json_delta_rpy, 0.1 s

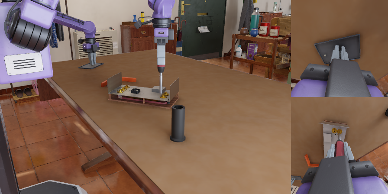R 511 -246 938, 0 0 -100, -54 -84 0, 28. L 479 521 786, 1 -4 -100, -96 -29 0, 8. Base. Camera -7 -1072 1155, 45 82 -35, 88 -48 -2

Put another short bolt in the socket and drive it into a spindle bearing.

{"right": {"grip": 0.00}, "left": {"position": {"x": 0.2, "y": 0.0, "z": -2.2}, "grip": 0.10}}
